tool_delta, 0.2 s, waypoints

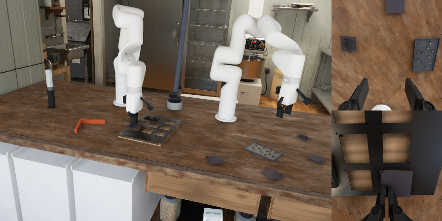R -135 547 1327, 0 100 0, -37 0 -93, 5. L 595 445 1260, 0 100 1, -75 0 -66, 72. Camera 604, 2 35 94, 100 -5 0

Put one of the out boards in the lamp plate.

R500500500500500500495 L520454519500500504500
